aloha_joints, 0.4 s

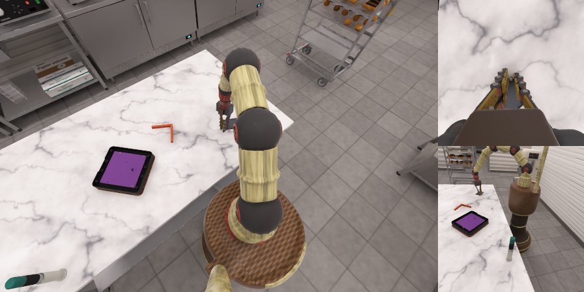R joints 32 45 33 69 5 47 -144, 536 -293 28, -17 18 -97, 94 32 -11, 14. Torso joints 290. Base. Camera 31 146 1004, 38 -30 -88, -62 -78 0
[0.556, 0.789, 0.573, 1.204, 0.086, 0.817, -2.509, 0.11, 0.290, 0.000, 0.000, 0.000]

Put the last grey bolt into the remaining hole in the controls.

[0.551, 0.776, 0.580, 1.215, 0.068, 0.789, -2.490, 0.11, 0.290, 0.000, 0.000, 0.000]
